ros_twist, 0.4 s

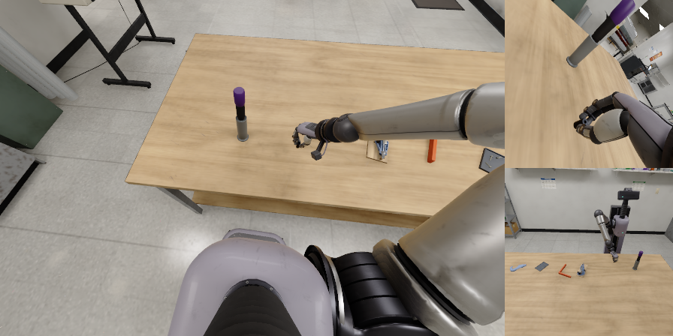R 473 -112 64, 1 1 -100, 72 69 1, 5, tips 12 31 104, 20 49 105, 5 48 105, -8 36 47. Base. Head 8 64. Camera 112 7 566, 43 6 -90, 14 -99 0

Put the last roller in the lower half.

twist: {linear: {x: 0.077, y: -0.193, z: 0.010}, angular: {x: 0.01, y: -0.02, z: -0.38}}
gripper: {position: 0.000}
thumb: {thumb_x: 0.000, thumb_y: 0.000, thumb_z: 0.000}
index: {index_x: 0.000, index_y: 0.000, index_z: 0.000}
middle: {middle_x: 0.000, middle_y: 0.000, middle_z: 0.000}
ring: {ring_x: 0.000, ring_y: 0.000, ring_z: 0.000}
cmd_vel: {linear: {x: 0.000, y: 0.000}, angular: {z: 0.000}}
head: {pan: 0.00, tilt: 0.00}
